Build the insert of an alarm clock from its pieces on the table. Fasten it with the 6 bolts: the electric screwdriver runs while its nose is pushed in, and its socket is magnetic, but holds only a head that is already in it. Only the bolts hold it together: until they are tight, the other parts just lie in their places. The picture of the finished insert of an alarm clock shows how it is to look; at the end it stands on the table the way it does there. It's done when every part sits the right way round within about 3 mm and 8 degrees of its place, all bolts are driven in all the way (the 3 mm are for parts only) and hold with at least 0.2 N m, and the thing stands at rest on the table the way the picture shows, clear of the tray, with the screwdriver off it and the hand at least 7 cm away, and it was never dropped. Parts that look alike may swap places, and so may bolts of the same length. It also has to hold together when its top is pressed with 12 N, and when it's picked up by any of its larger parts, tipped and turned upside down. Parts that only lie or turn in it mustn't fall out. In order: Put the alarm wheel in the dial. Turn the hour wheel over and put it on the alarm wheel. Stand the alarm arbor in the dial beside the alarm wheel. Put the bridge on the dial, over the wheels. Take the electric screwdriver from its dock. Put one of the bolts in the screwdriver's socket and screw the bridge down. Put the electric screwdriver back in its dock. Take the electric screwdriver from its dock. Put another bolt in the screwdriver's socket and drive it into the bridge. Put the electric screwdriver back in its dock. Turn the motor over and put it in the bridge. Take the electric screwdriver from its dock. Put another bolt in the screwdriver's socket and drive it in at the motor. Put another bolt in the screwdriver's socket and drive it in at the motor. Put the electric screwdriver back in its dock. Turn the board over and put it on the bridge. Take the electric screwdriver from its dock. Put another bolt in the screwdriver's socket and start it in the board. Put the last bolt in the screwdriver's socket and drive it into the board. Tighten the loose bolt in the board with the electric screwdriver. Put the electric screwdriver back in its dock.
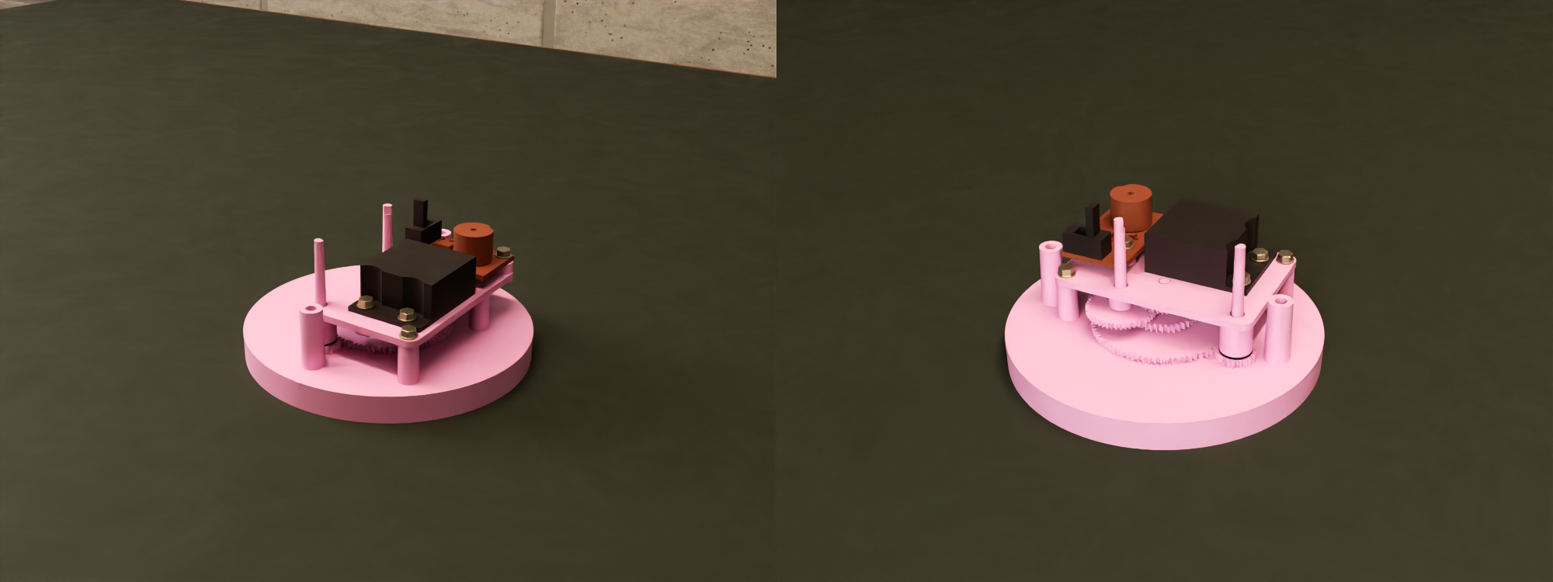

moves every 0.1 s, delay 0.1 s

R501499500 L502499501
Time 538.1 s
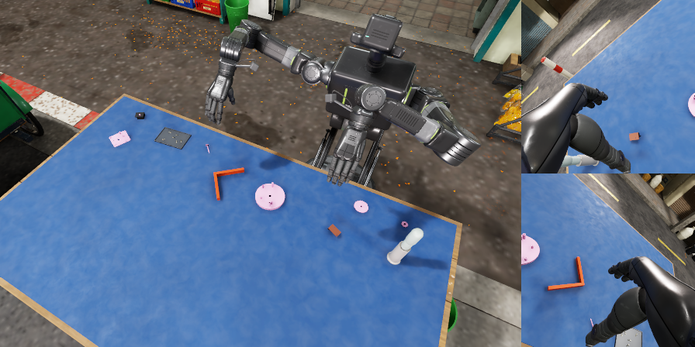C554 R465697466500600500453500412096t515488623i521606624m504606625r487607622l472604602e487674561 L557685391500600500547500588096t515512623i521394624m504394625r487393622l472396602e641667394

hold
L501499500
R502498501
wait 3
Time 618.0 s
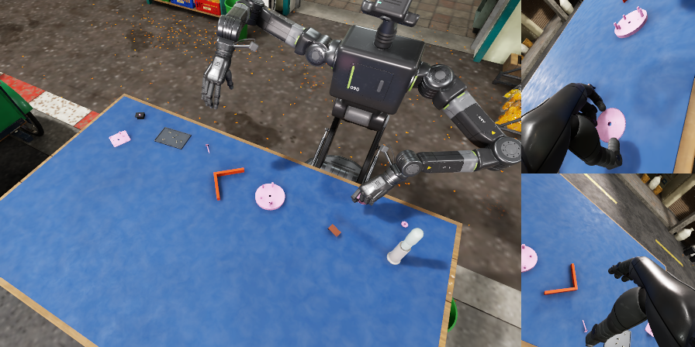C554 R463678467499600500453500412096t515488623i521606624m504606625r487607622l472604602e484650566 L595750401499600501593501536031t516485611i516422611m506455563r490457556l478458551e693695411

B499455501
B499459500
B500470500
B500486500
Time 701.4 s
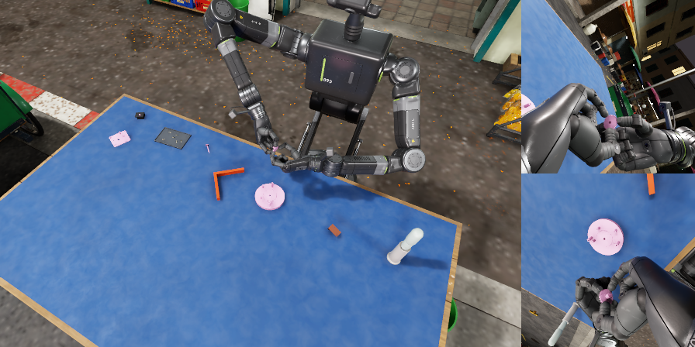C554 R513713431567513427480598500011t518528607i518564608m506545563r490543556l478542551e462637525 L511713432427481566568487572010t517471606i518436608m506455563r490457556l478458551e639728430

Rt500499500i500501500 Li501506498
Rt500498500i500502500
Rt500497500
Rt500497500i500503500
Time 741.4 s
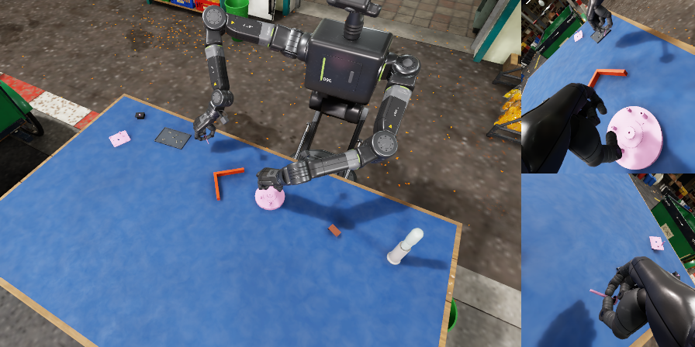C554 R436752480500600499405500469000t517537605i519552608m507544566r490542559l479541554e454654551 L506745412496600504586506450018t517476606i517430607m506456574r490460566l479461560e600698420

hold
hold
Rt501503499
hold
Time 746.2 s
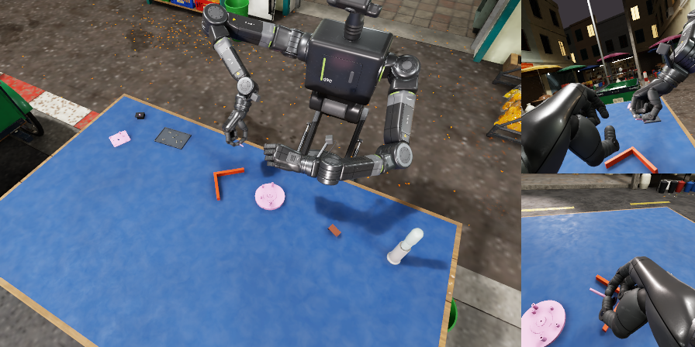C554 R481718441527582449412498452000t518538606i519551608m507544566r490542559l479541554e455650541 L506699418443561556574567503005t518468606i518438608m507456574r490460566l479461560e618710419

R529479476489497495500 L491498511505499504500
R527481478490497496500 L487506514
R522483482492497497500 L486511515
R516487488493498497500 L488511513500499500500
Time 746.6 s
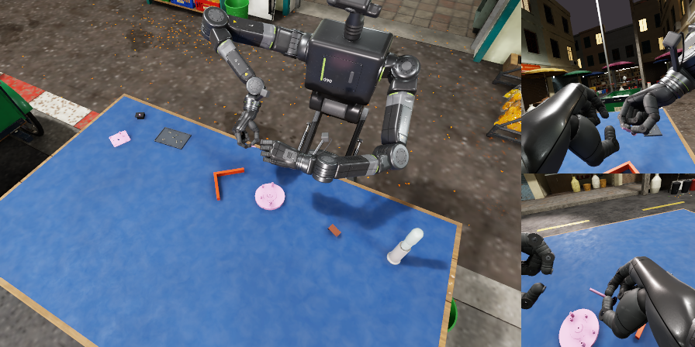C554 R492710430534571439415496448000t518538606i519551608m507544566r490542559l479541554e456649534 L500701424441556558572569506005t518468606i518438608m507456574r490460566l479461560e615714422

R511490493495499498500 L491507510
R506495497 L496503506500500500500
hold
R501499500
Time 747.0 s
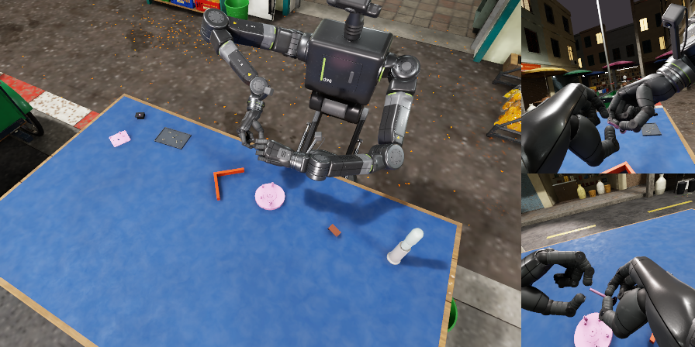C554 R494708429535569437415496448000t518538606i519551608m507544566r490542559l479541554e456649532 L498703426441556558572569507005t518468606i518438608m507456574r490460566l479461560e613715423

hold
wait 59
L499499501501502499500
L496500501501504498500
L495500502501504497500
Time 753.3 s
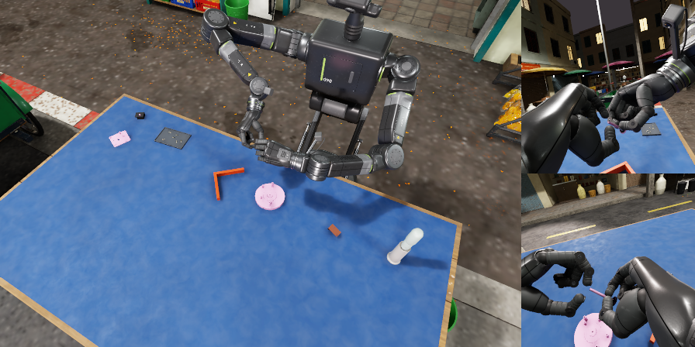C554 R494708429535569437415496448000t518538606i519551608m507544566r490542559l479541554e456649532 L498703426442556559573568506005t518468606i518438608m507456574r490460566l479461560e611714423

L495501502501504497500
L496501502501503498500
L497502504
L497503505
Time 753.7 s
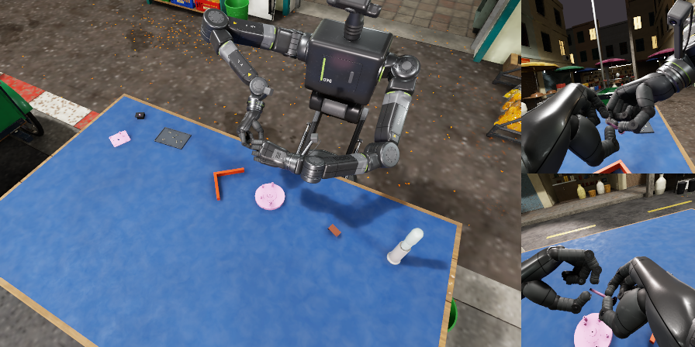C554 R494708429535569437415496448000t518538606i519551608m507544566r490542559l479541554e456649532 L495704427447558563576565503005t518468606i518438608m507456574r490460566l479461560e607713424

L498503505
hold
L501500501
Lt500499500i500501500
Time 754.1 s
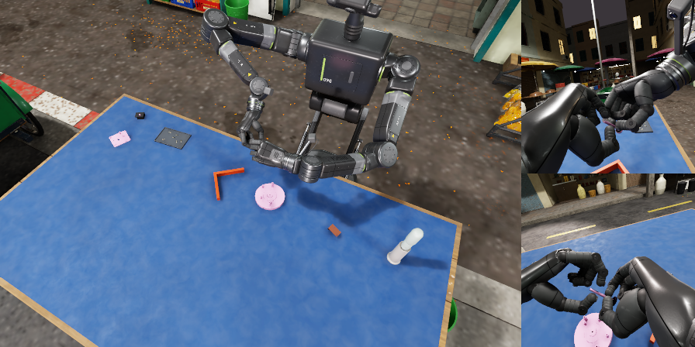C554 R494708429535569437415496448000t518538606i519551608m507544566r490542559l479541554e456649532 L494705428447558563576565503005t518468606i518438608m507456574r490460566l479461560e607713424

Lt500495500i501505500
hold
Li501505500
Li500505500
Rt500502499 Lt500504500i500505500
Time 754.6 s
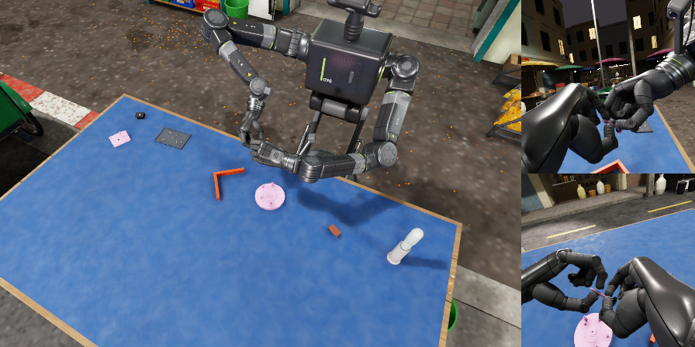C554 R494708429535569437415496448000t518538606i519551608m507544566r490542559l479541554e456649532 L494705428447558563576565503000t518463606i519444608m507456574r490460566l479461560e607713424

Li500505500
Rt500503499 Lt500500499i500501499r500500499l500500499
Lt500497499i500501499m500500497r500500497l500500498
Lt500496499l500500497
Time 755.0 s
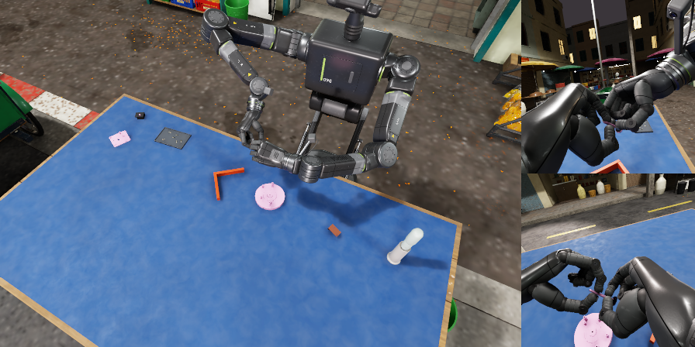C554 R494708429535569437415496448000t518538606i519551608m507544566r490542559l479541554e456649532 L494705428447558563576565503000t518465606i519448607m507456574r490460565l479461559e607713424

Lm500500497r500500497
Lm500500497r500499498l500499498
Li500502499r500499498l500499498
hold
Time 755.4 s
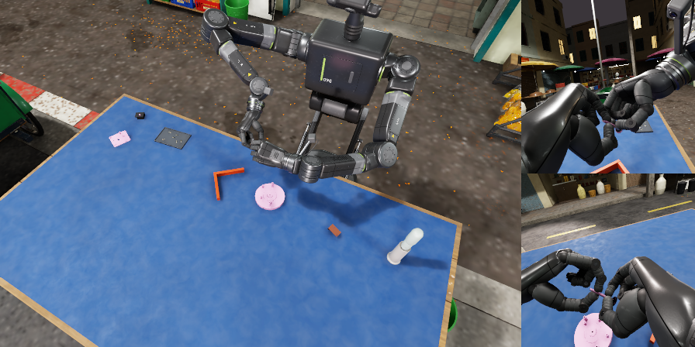C554 R494708429535569437415496448000t518538606i519551608m507544566r490542559l479541554e456649532 L494705428447558563576565503000t518464606i519448607m507456570r490459562l479460556e607713424

Lm500500499
Lt500498499
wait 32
Lt501498500
hold
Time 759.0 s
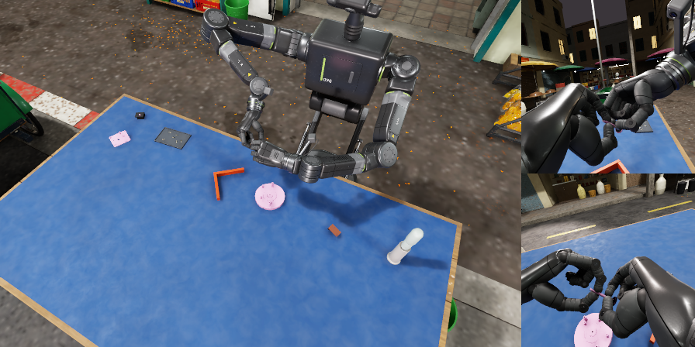C554 R494708429535569437415496448000t518538606i519551608m507544566r490542559l479541554e456649532 L494705428447558563576565503000t517464606i519448607m507456568r490459561l478460555e607713424

hold
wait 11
Rt500502499
Rt500501500i500499499
Rt500499500i500501500
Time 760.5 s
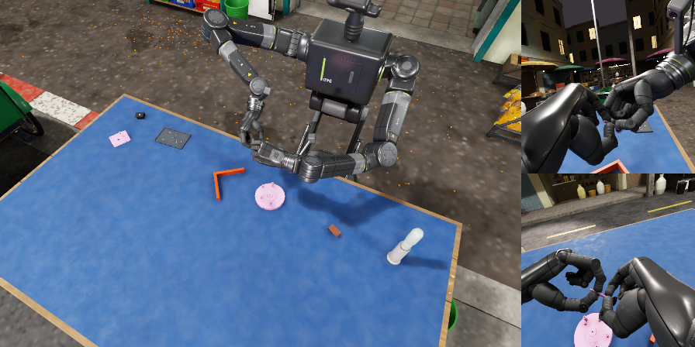C554 R494708429535569437415496448000t518538606i519551608m507544566r490542559l479541554e456649532 L494705428447558563576565503000t518463606i519448607m507456568r490459561l478460555e607713424

hold
Rt500498500i500502500
Rt500497500i500503500 Lt500498499
Rt500495500i499505500
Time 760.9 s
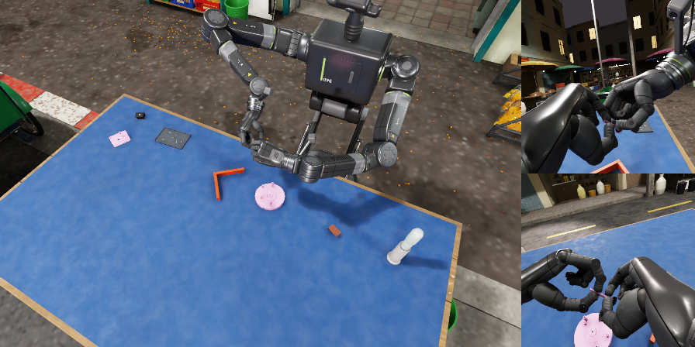C554 R494708429535569437415496448000t518536606i519553608m507544566r490542559l479541554e456649532 L494705428447558563576565503000t518463606i519448607m507456568r490459561l478460555e607713424

Rt500495501i499508500m500500504r500500502l500500502
Rt500498500m500500506
Rm500500502
Rm499500504r500500502l500500502
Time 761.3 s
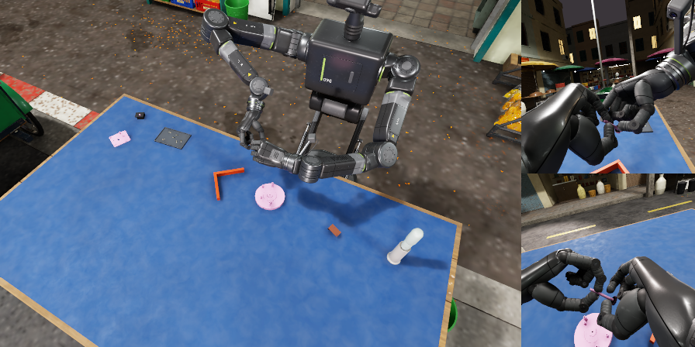C554 R494708429535569437415496448005t518532606i518561608m507543571r490542561l478541555e456649532 L494705428447558563576565503000t518463606i519448607m507456568r490459561l478460555e607713424

hold
Rr500500502
R499495504r500500502l500500502
R496490509 Li500501500
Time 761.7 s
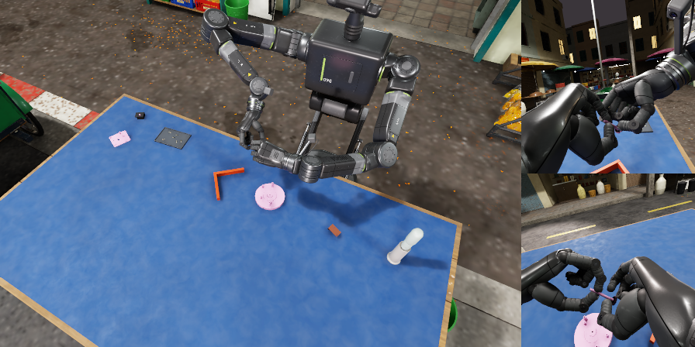C554 R494708429535569437415496448005t518532606i518562608m506543574r490542563l478541557e456649533 L494705428447558563576565503000t518463606i519448607m507456568r490459561l478460555e607713424

R494487512r500499503l501498502
R494486512m500500501
R495491510501499501500 L502501500499499498500t500497499i500502499
R498497507502498502500 L504504499497498497500
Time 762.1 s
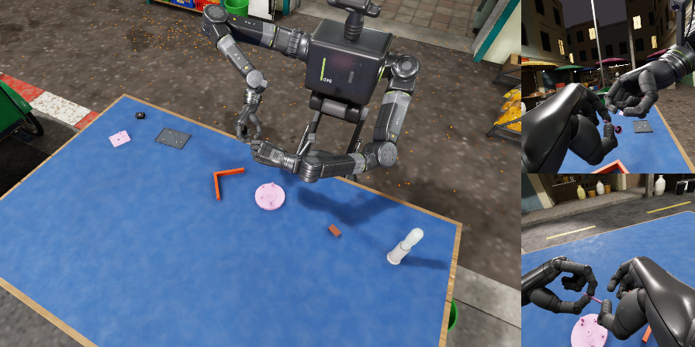C554 R491703434535569437415495447005t518532606i518562608m506543574r490541566l479539559e455649541 L494705428448558562576565503000t518463606i519448608m507456568r490459561l478460555e607713424

R500503506504497504500 L506510499495497494500e512494493
R499506507505496505500 L508515499493495492500
R498508510507494507500 L510520498491493489500
R497510513508493508500 L510522497490492488500
